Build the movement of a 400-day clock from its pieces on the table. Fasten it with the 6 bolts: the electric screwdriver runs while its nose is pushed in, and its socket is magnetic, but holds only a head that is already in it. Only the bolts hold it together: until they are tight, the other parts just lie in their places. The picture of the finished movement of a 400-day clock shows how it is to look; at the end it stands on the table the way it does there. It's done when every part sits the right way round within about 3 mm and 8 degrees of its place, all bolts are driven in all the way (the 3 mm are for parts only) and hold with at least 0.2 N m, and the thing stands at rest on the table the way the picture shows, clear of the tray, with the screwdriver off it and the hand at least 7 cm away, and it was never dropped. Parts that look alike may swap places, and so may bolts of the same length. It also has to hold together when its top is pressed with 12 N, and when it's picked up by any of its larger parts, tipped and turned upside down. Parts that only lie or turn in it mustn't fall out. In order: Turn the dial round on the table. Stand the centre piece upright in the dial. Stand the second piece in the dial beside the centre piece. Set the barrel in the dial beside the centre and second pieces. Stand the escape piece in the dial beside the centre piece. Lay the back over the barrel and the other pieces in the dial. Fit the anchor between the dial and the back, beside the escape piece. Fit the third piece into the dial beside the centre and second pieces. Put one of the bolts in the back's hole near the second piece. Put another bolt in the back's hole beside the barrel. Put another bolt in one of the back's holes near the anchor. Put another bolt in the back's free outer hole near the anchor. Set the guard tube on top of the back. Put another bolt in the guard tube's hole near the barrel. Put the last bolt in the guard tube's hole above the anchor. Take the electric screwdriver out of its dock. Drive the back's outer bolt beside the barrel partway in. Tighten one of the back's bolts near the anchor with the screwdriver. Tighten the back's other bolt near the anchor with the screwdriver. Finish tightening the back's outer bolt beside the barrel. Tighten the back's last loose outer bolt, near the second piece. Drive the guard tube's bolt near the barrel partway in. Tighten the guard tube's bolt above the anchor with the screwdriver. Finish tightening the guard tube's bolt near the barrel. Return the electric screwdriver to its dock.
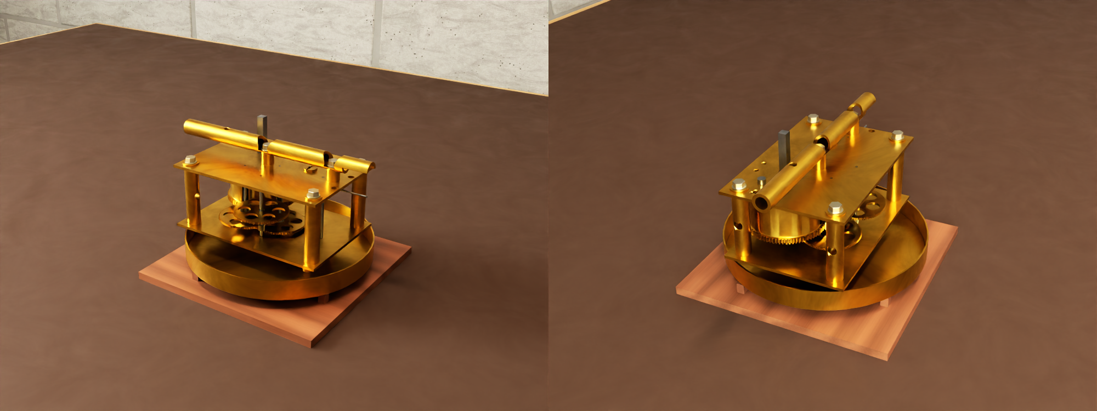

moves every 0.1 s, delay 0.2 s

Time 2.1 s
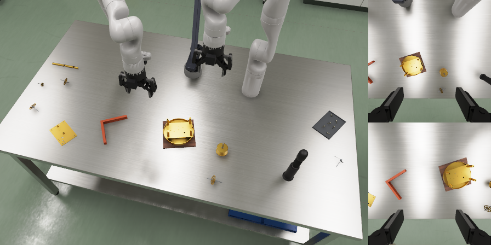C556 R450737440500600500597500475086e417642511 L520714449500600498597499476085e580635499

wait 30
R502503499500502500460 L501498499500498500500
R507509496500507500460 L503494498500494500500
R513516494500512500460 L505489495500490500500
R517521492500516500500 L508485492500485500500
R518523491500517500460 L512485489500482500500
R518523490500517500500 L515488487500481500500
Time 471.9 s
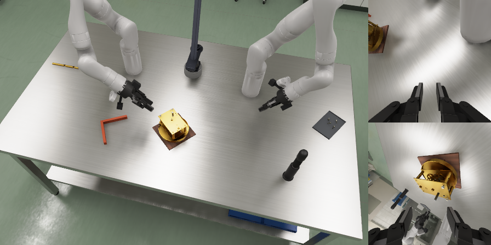C556 R457769451575563479484548586061e386651505 L590788459447584509571539558024e615647469

L549506499493508492500
L548506499493509492500
L552506499493509490500
L555506499494510490500
L556506499494510490500e512503506
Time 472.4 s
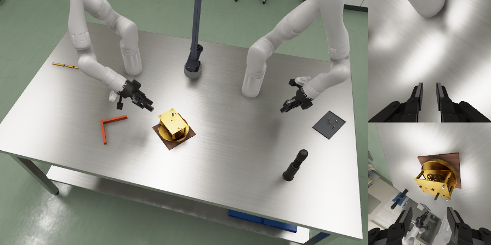C556 R457769451575563479484548586061e386651505 L617790459461592504585534540024e619647474

L556506499494510490500
L556505499494510489500
L557505500494510489500
L557505500495510489500e516506508
L553505499496509490500
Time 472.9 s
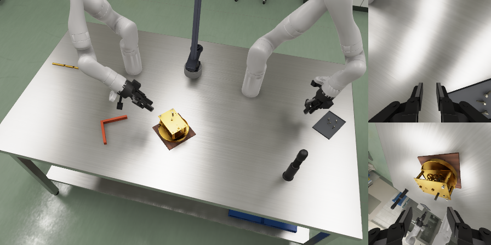C556 R457769451575563479484548586061e386651505 L646793459478598499596521521024e626649477

L548504499496509491500
L547505499496509491500
L548505499496508490500
L538504499497506492500
L524502500499504495500
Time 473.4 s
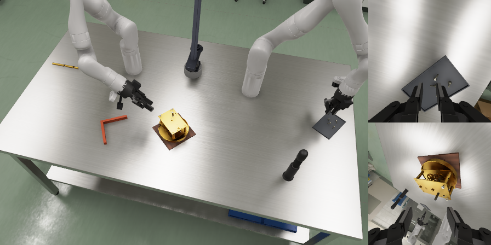C556 R457769451575563479484548586061e386651505 L673796459494600493600506503024e634653480

L510501500500502497500
hold
L500500500
hold
hold
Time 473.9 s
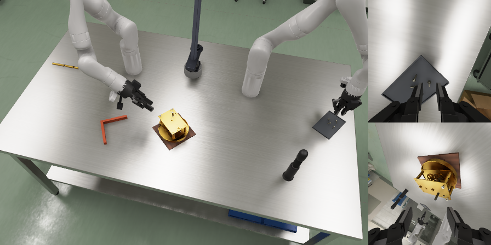C556 R457769451575563479484548586061e386651505 L682797459500600492600499498024e638655481

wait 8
L500501500
Le499501496
hold
hold
hold
